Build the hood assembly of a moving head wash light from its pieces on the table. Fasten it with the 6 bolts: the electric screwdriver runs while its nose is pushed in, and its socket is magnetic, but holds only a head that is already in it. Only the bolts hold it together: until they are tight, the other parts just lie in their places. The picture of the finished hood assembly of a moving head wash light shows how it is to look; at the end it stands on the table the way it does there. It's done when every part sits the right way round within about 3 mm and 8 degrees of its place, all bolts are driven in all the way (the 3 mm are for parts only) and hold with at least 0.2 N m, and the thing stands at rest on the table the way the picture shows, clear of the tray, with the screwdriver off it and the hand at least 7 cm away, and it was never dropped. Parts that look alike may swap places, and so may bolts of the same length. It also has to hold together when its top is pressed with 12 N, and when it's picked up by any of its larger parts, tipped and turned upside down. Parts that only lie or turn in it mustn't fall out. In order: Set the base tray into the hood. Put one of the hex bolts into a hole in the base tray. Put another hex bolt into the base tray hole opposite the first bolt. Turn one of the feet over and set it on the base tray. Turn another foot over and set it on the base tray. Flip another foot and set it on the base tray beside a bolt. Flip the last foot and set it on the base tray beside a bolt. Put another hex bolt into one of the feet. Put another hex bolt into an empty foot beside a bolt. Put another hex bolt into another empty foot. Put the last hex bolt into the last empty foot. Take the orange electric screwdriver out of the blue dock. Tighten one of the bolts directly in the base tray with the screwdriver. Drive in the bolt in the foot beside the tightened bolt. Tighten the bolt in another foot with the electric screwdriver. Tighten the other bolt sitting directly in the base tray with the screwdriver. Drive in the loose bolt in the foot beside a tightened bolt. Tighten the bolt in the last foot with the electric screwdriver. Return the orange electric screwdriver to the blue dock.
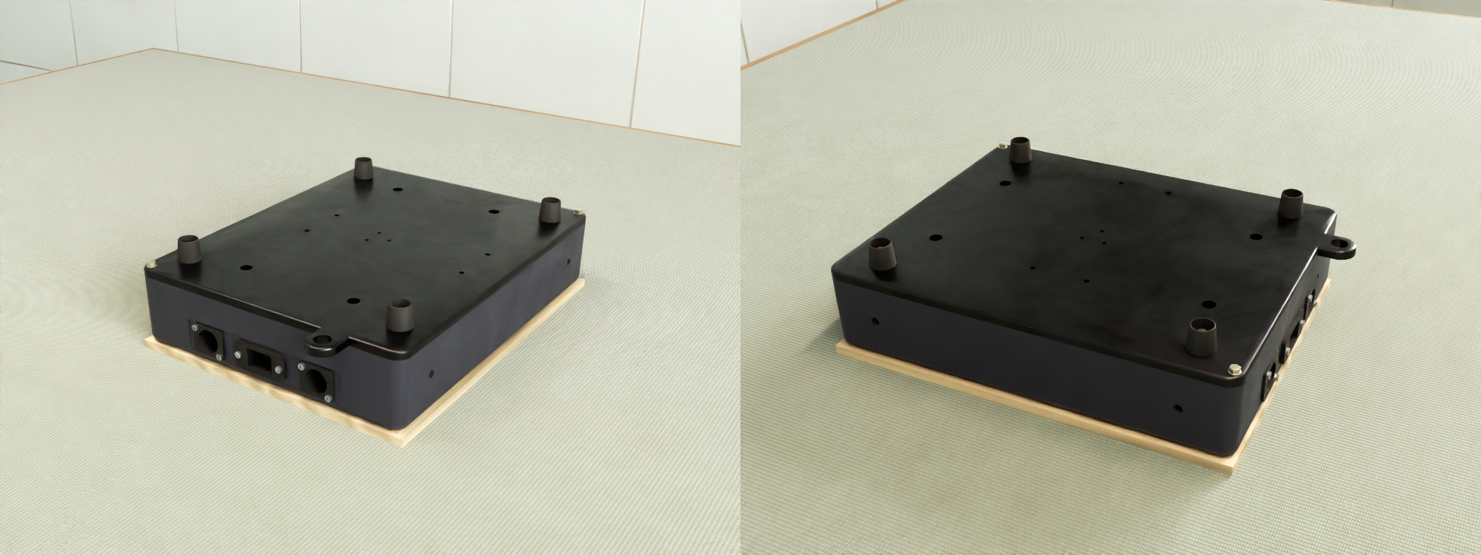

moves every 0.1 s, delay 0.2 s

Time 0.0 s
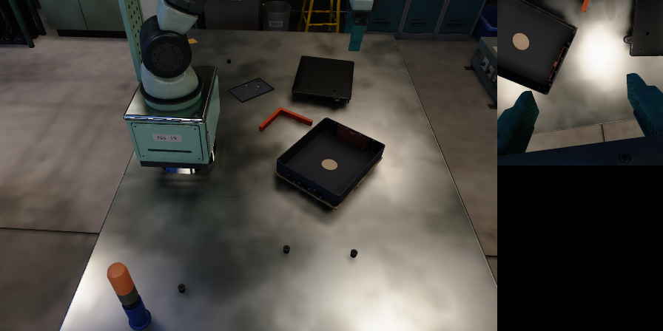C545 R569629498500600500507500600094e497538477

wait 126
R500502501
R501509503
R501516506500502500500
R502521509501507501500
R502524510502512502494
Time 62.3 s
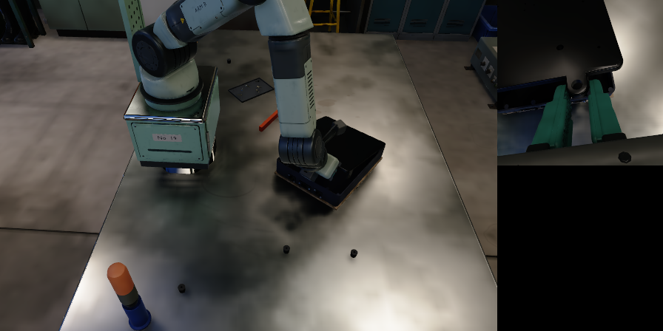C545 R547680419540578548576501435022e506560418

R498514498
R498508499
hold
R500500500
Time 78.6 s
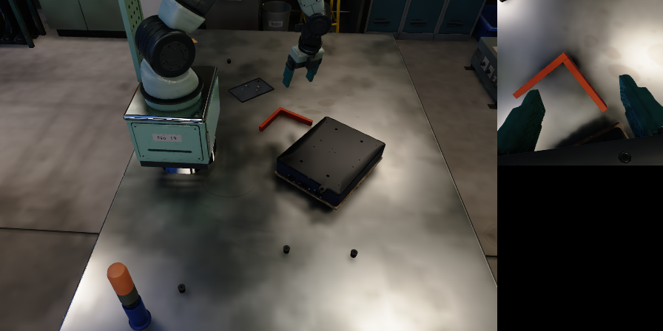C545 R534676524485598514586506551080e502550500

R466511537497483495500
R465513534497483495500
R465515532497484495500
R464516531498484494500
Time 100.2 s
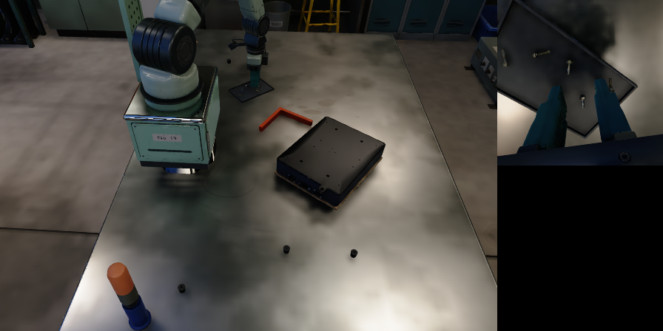C545 R503705563500600500516500599032e484572537

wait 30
R500501500500500500495
R500503500500501499500
R500504500
R500504500500500500495
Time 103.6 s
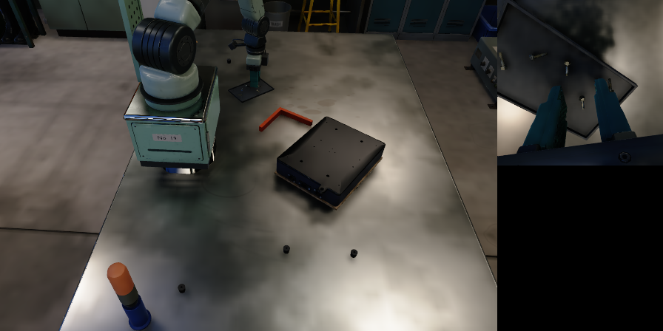C545 R503706563500600500519500598032e483572537

R500503500
R500503500500500500495
R500503500
R500503500500500500496
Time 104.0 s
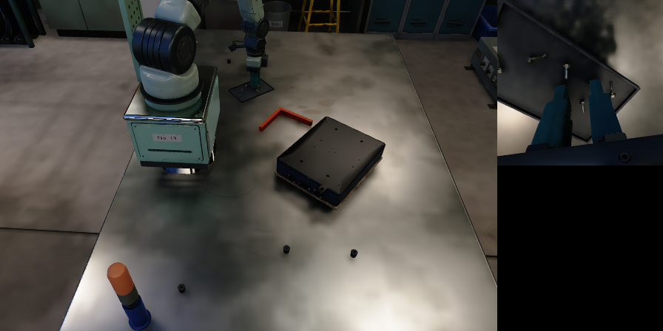C545 R503707563501600500519500598017e483574538

R500502500
R500502500
R500502500
R500500500
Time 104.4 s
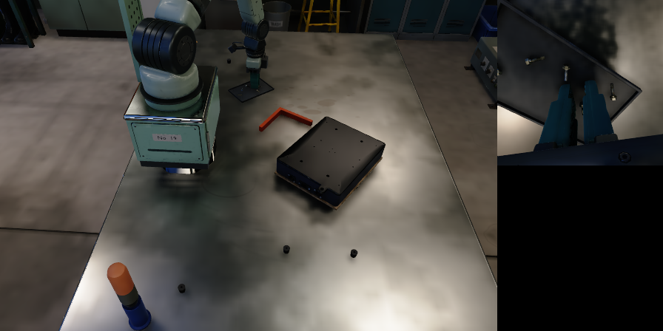C545 R503708563500600500519500598013e484575538

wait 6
R500500500500500500496
hold
R500500500500500500496
R500500500500500500497
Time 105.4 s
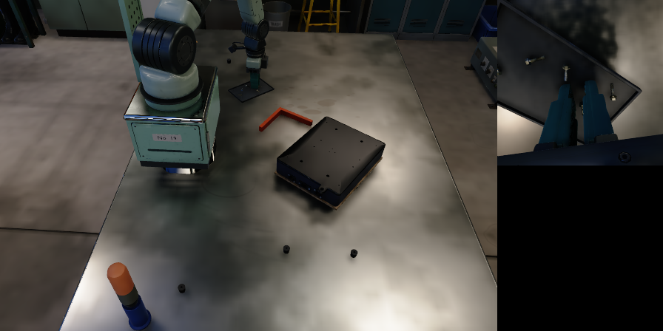C545 R503708563501600500519500598013e484575538

hold
hold
hold
hold
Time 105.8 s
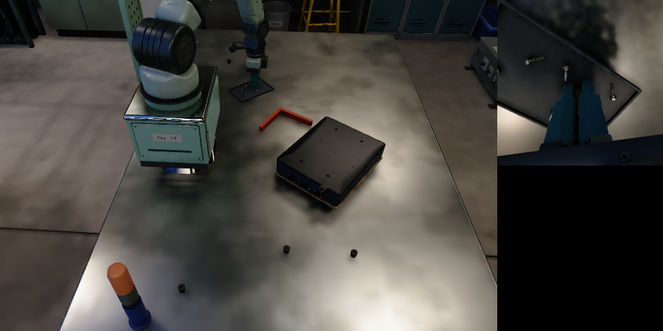C545 R503708563501600500519500598006e484575538

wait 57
R500498500
R500491500
R501482498500501501500
R503473493501503502500
R507468486502505505500
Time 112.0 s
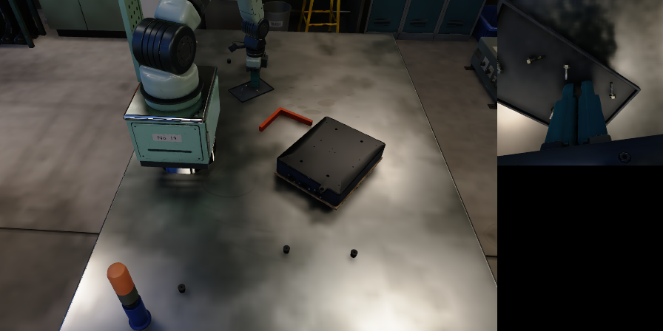C545 R503706563500600500519500598006e483571537

R512471479503509509500
R516476473505512511500
R518482471506513511500
R519486469506514512500
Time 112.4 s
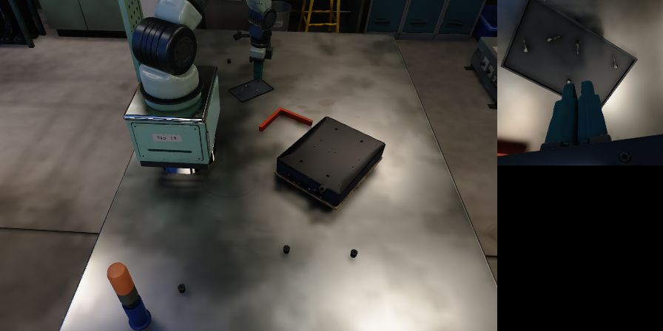C545 R507693556491600504530499595006e493560522

R519488469507513511500
R520488468508513511500
R519490469508513511500
R519492467508514510500
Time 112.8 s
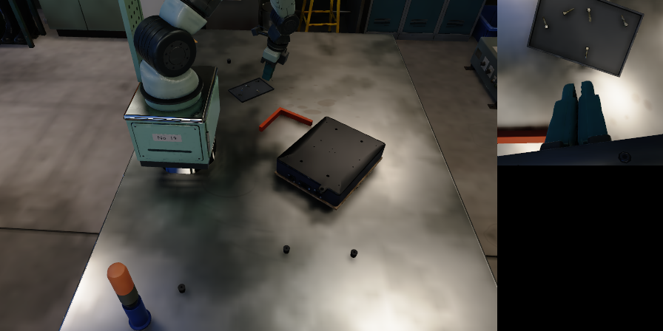C545 R515687544478596516547496588006e506557505

R517492465509513509500
R515493464509513509500
R515494463510514509500
R514495465510513508500
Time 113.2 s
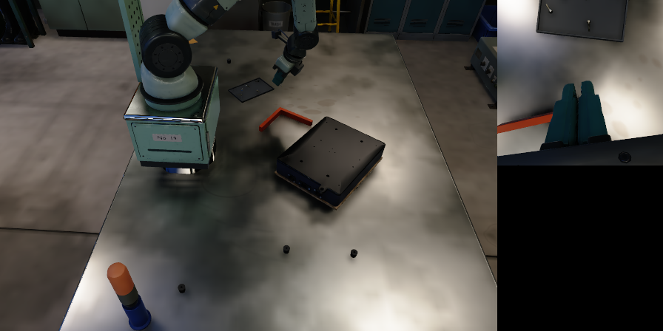C545 R522683530469589533564494576006e517558482

R512496462510513508500
R509497463511513508500
R508498464511513507500
R506498463511513506500
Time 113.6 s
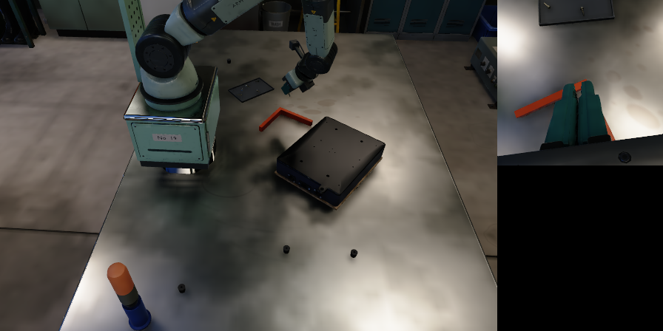C545 R529680512468577555581492558006e522563451

R503498462512513505500
R501498462512513505500
R499498463512513505500
R497498463512513504500
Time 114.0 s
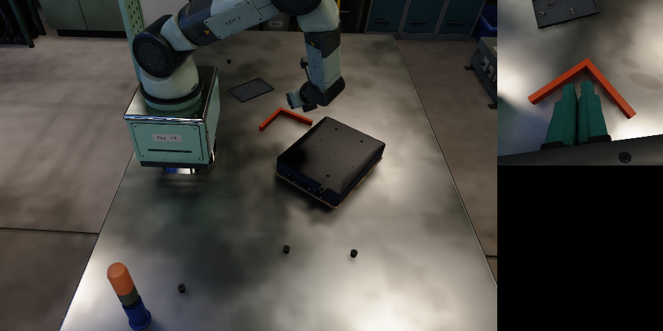C545 R531679495475563574592491538006e519569428

R495498463512513503500
R493498462513513502500
R492498462513513502500
R491498462513514502500
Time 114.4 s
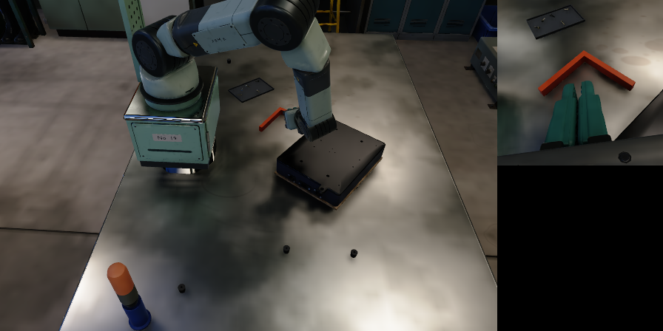C545 R530678478489546588598491517006e510576408

R487498462513514501500
R485499463512513500500
R485502466511511499500
R485506470509509499500
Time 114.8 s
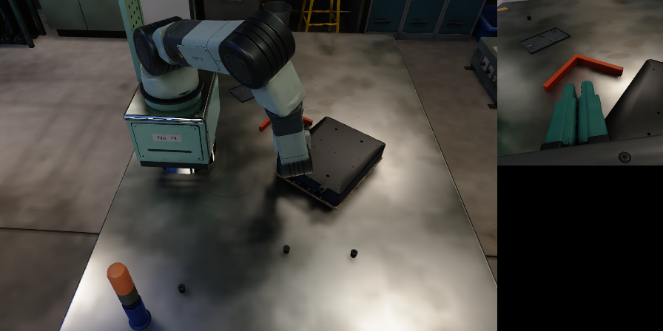C545 R525677461508528596599491494006e496584392

R488513478506505500500
R493517486503502500500
R497515494
R500510499
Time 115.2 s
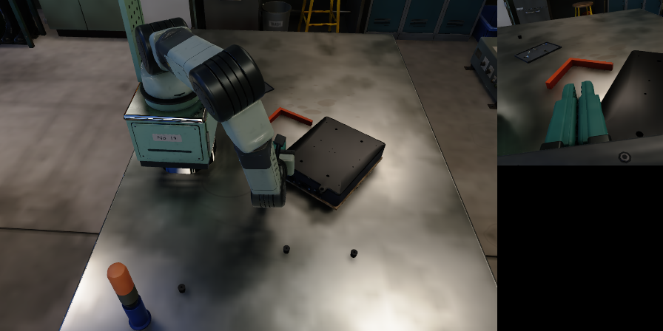C545 R520680450519517597598492483006e489591385

hold
hold
hold
hold
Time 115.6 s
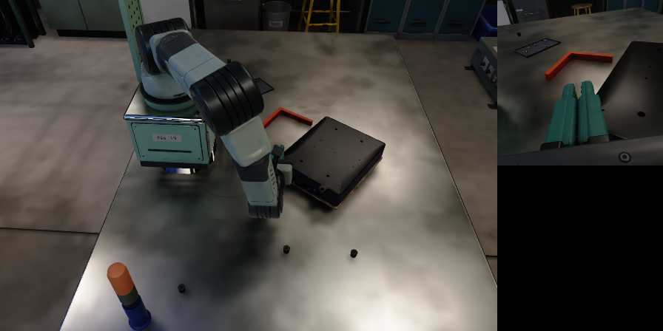C545 R519685449519516597598492482006e489596384

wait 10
R500501500
R500502500
R500503500500500499500
R500504500
R500504500
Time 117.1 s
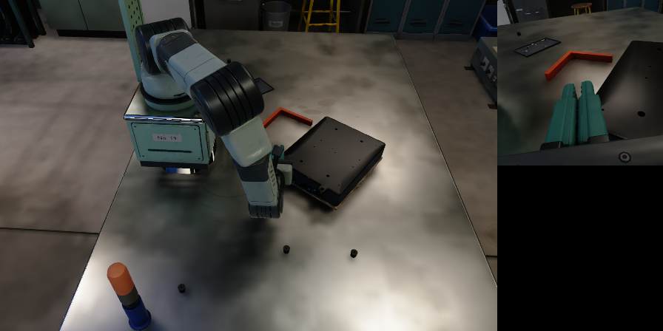C545 R519685449519516597598492482006e489597384

R500503500
R500502500
hold
hold
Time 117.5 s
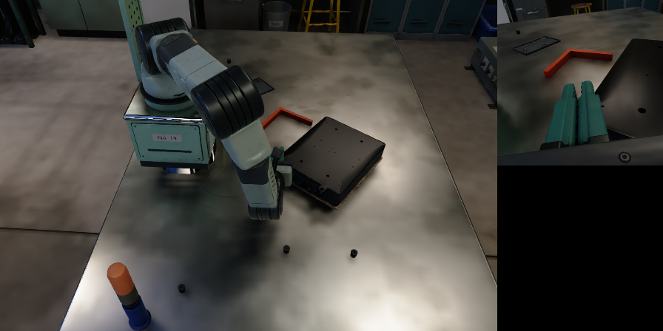C545 R519687449519516597598491482006e489598383

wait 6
R499501500
hold
R500501500
R500502500
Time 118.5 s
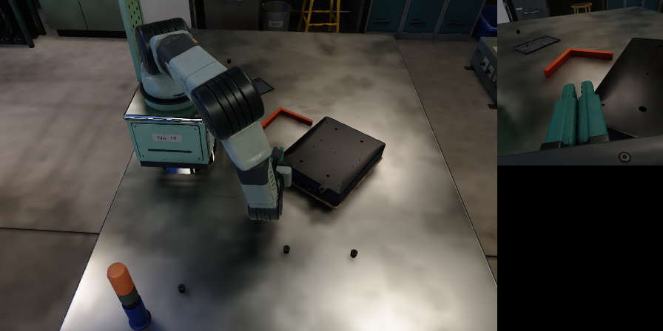C545 R519687449519516597598491482006e489599383

R500502500
R500502500
R500503500
R500500500500500500500
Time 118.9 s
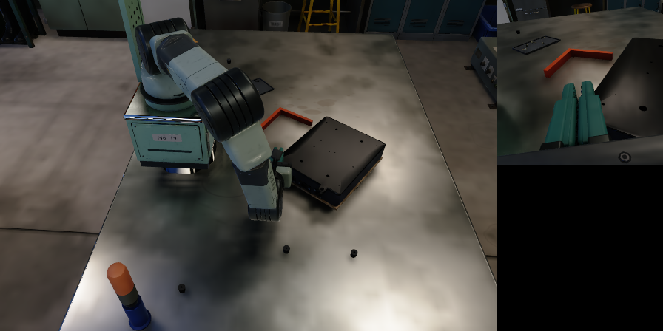C545 R519687449519516597598491482006e489599383

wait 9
R500501500
hold
hold
hold
hold
hold
R501501500
R500501499
R499501499
R499501501
hold
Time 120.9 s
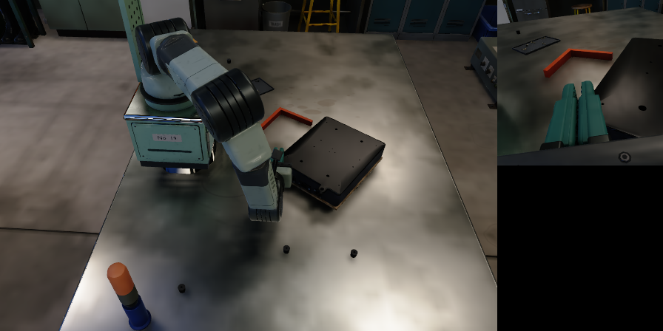C545 R519687449519515597598491482006e489600383

R500501501
R500501501
R500501501500501500500
R500502500
hold
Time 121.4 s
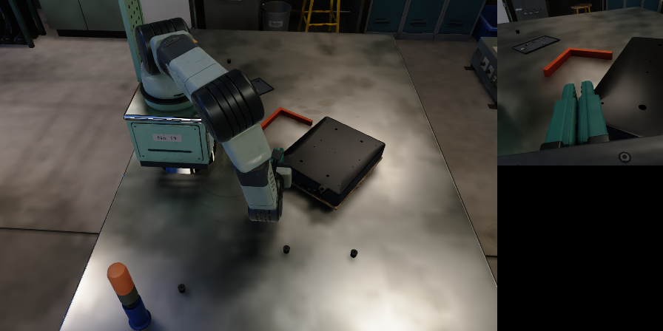C545 R519688449520516597598491481006e489600383

R500501500
R500501500
R500502500
hold
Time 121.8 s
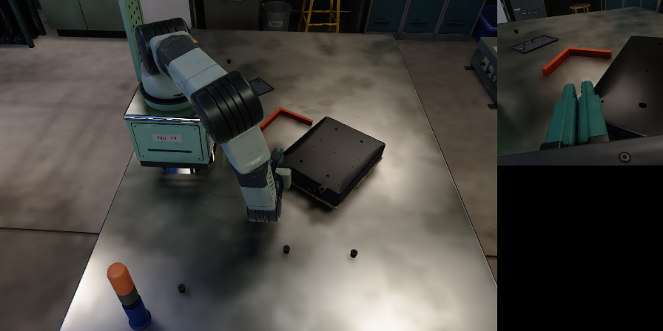C545 R519688449520515597598491481006e489601383

R500501500
R500501500
R500501500
R500502500
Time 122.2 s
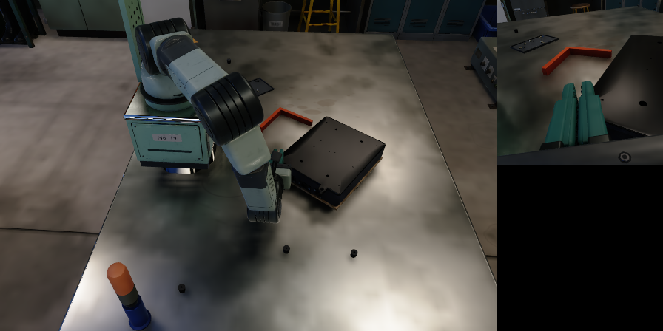C545 R519689449520515597598491481006e489601383

hold
R500502500
hold
hold
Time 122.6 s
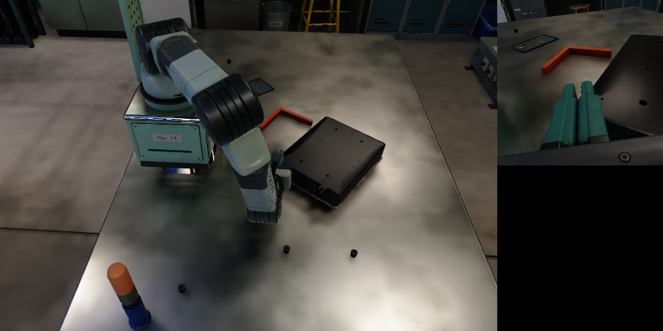C545 R519689449520515597598491481006e489602383

R500501500
hold
R500501500500500500500
hold
hold
R500500500
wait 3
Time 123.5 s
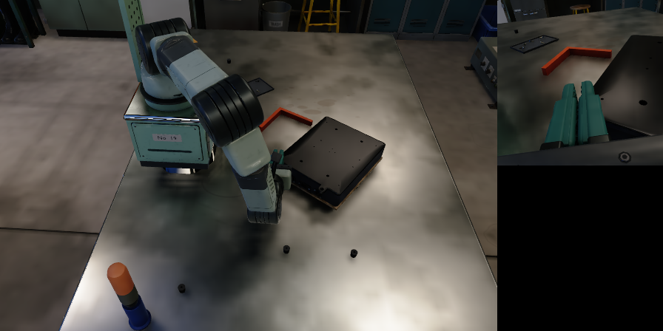C545 R519689449520515597598491481006e489602383

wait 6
R500500500500500500520
hold
hold
hold
hold
hold
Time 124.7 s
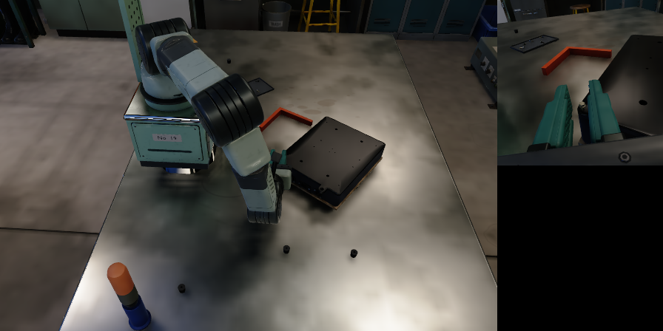C545 R519689449520515597598491481026e489602383

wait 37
R500495500
R500488501
R502481506499498502500
R506475512498496504504
R509480521496493506500
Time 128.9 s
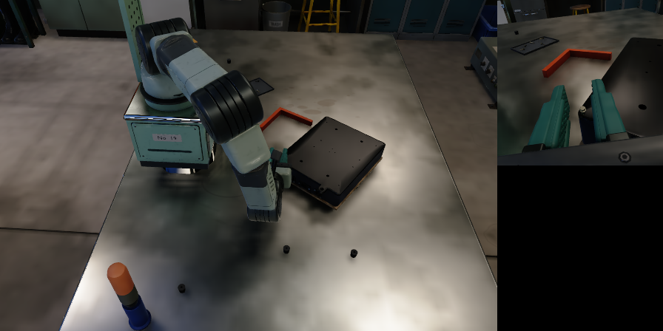C545 R519686449520515597598491481026e489597384

R511491528494491509500
R512498533493490511500
R511502533492489510500
R510504533490489509500
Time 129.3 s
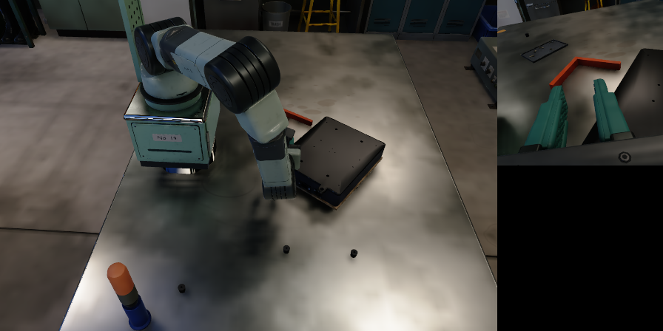C545 R523679460506524597600501493030e501586395

R510504534489489509500
R507503535489489509504
R505503534488489508500
R504502534487489506500
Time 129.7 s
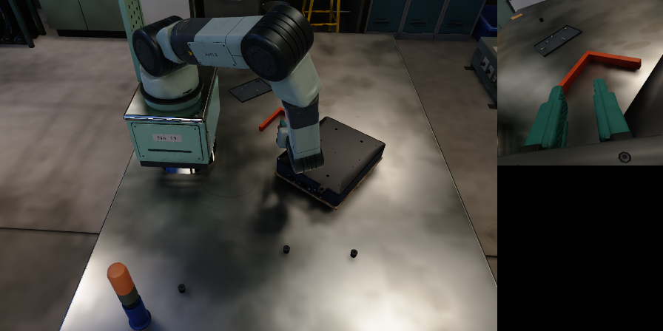C545 R527680473488536593599514507030e512582408

R502502535487489505500
R500502534486489505500
R499502534486490504500
R498502533486490502500
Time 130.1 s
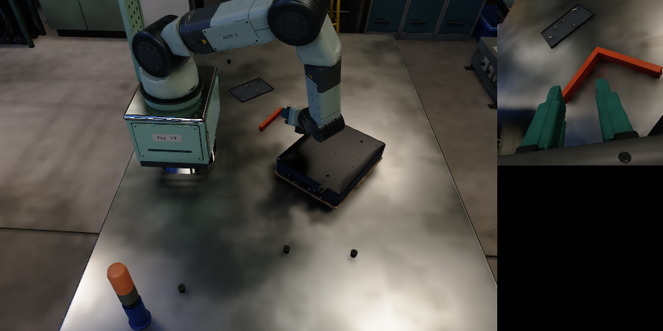C545 R529682488469550581594527519034e523575428

R496503532486490501503
R494503532486490500500
R493504533485489498500
R492504532486490496495
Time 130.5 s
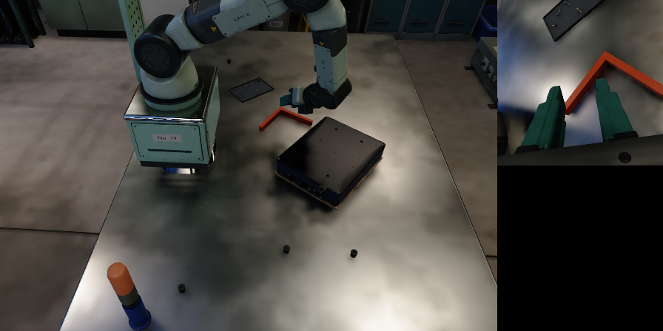C545 R527683504454566560589537528035e527569458

R491503531486491495500
R490503530487490494500
R489504531488490493500
R487506531488490491500
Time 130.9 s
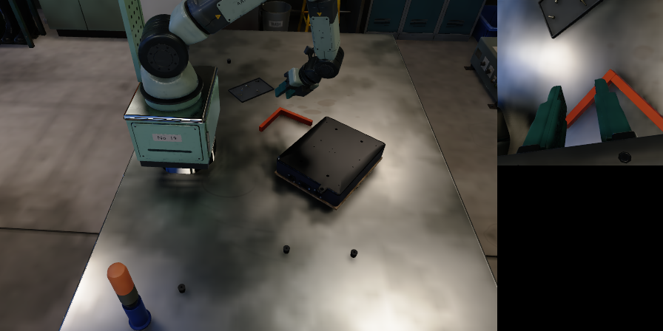C545 R523685518451579536586539533032e522564481

R486506531489490489500
R486506528490491489500
R485507528491491488500
R485508527493491486500
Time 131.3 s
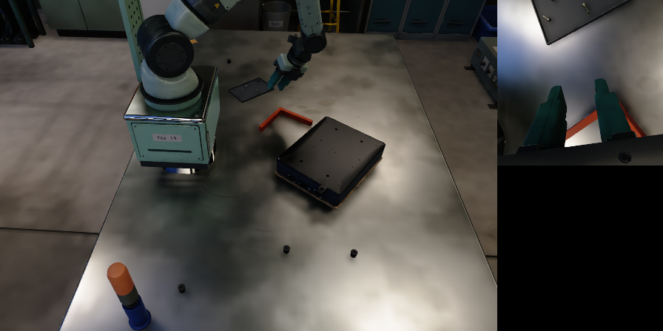C545 R518687532459590514586533540032e512561502

R484509528495491486500
R483511529497491485500
R484512529499491485500
R484515528500491486500
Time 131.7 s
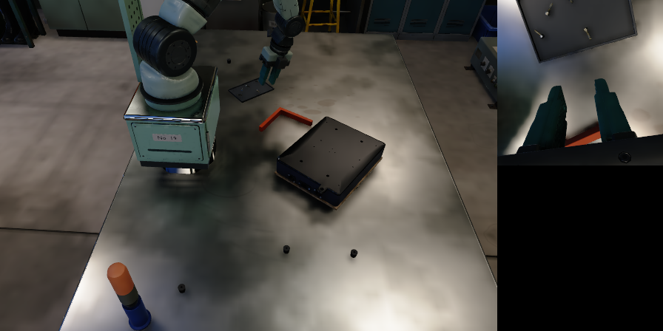C545 R512690543474597502585522548032e501561516

R485519526501492487500
R489522519502495491500
R494522511501498495500
R498517505
